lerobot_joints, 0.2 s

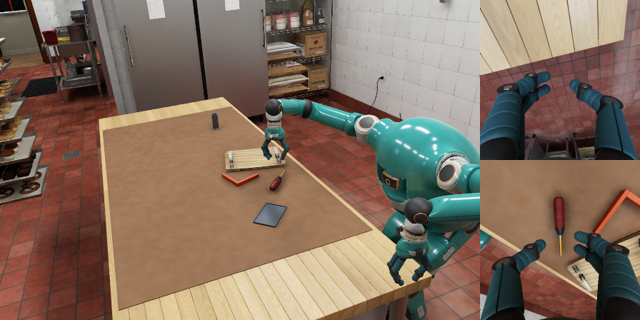R joints 93 90 -38 102 100 -110 83, 487 -365 911, -2 -2 -100, 72 -69 0, 44, tips 0 -31 146, 12 30 146, -12 30 147. L joints 65 114 -34 120 -72 79 -162, 411 399 831, 0 0 -100, -96 27 0, 29, tips 0 24 145, 12 -22 146, -12 -23 146. Torso joints 315. Base. Camera 1092 1041 1669, -26 -85 -45, -94 33 -7
{"right_j1.pos": 93.3, "right_j2.pos": 89.7, "right_j3.pos": -37.5, "right_j4.pos": 102.4, "right_j5.pos": 99.7, "right_j6.pos": -109.9, "right_j7.pos": 83.1, "right_grip.pos": 35, "right_thumb_x.pos": 0.0, "right_thumb_y.pos": -31.0, "right_thumb_z.pos": 145.7, "right_index_x.pos": 11.5, "right_index_y.pos": 29.7, "right_index_z.pos": 146.3, "right_middle_x.pos": -11.5, "right_middle_y.pos": 29.8, "right_middle_z.pos": 146.7, "left_j1.pos": 65.2, "left_j2.pos": 114.3, "left_j3.pos": -34.2, "left_j4.pos": 120.1, "left_j5.pos": -72.4, "left_j6.pos": 79.1, "left_j7.pos": -162.3, "left_grip.pos": 23, "left_thumb_x.pos": 0.0, "left_thumb_y.pos": 23.9, "left_thumb_z.pos": 145.5, "left_index_x.pos": 11.5, "left_index_y.pos": -22.3, "left_index_z.pos": 146.4, "left_middle_x.pos": -11.5, "left_middle_y.pos": -22.7, "left_middle_z.pos": 146.4, "t1.pos": 314.8, "forward.pos": 0.0, "left.pos": 0.0, "turn_left.pos": 0.0}

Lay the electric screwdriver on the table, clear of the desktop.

{"done": true}
